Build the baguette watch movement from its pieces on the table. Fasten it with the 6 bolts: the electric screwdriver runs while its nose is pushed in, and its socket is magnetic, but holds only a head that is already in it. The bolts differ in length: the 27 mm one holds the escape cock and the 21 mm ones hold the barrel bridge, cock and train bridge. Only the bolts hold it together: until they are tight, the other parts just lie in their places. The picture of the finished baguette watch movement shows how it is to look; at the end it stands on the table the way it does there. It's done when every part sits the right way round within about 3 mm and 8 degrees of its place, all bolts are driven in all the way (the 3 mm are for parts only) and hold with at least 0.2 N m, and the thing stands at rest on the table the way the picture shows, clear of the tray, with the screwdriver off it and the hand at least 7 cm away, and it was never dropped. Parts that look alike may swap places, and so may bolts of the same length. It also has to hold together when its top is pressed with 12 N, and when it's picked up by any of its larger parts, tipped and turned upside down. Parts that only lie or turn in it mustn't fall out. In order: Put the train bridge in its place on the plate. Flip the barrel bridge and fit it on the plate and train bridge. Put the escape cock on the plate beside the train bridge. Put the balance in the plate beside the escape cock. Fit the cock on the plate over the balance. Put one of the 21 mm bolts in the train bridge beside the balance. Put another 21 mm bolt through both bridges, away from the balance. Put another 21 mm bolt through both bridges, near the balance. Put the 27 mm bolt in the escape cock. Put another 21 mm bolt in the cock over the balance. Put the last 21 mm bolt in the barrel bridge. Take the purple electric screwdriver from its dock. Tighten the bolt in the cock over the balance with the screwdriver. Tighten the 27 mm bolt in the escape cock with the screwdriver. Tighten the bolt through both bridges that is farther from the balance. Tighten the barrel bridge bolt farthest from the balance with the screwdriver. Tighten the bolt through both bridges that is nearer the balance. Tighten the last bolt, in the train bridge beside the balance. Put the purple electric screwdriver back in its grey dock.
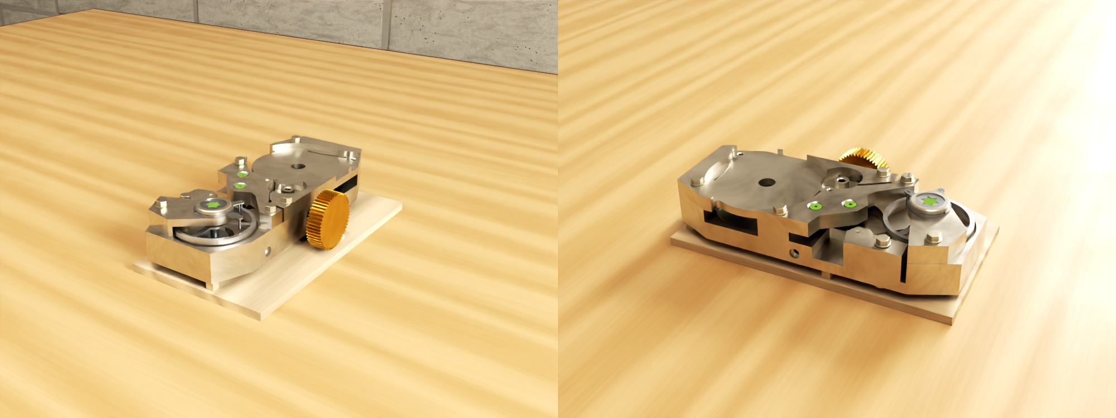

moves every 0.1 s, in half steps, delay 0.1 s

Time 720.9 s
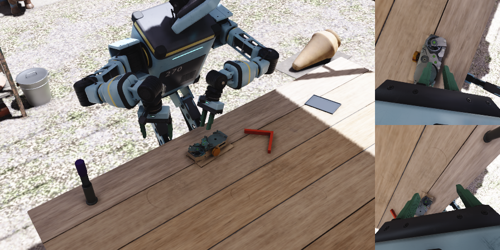C538 R445758560500600500402500518086e380725599 L499793619474592471431503572027e574752685

R402502478500524500495 L586482548513500489504
R406502479500526500500 L586482548513500489500
R406504479499526502496 L586484550513500489500e545472549
R406504479501524502500 L586484550513500489500
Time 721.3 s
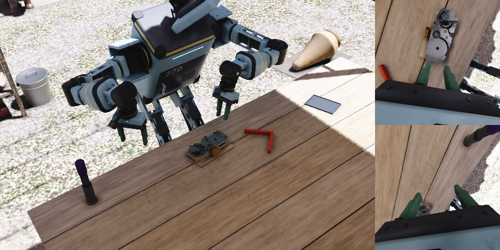C538 R424758555501600500407501536077e368728605 L518789630481596479431502572032e585747696

R406502479502524501495 L588482549513500489504
R406500479500524500500 L586480548511500489500
R404498478499526502496 L586480548511500489500
R403498476499526502500 L586478548513500489500
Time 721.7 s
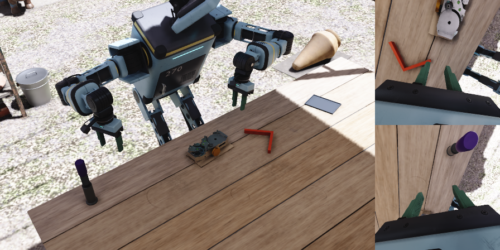C538 R403759550500600501415500553068e361731610 L538785641489599488431501572036e593743708

R403502476500524500497 L588476549513500489503e527472555
R408506479500522500500 L583478545511500489500
R416506481499520502500 L576484541511500491500
R442514484499516502500 L560490531508500494500
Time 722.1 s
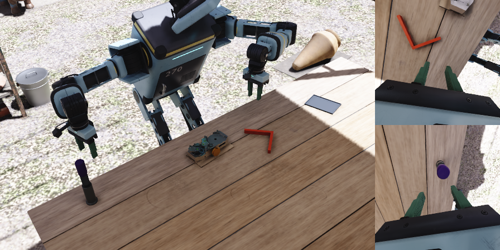C538 R382759545501600501426500568065e358732613 L556780651497600496431501572039e598738720

R473524491 L540492521505500495500
R492522498 L522494512
R498510499 L507498504502500499500
hold
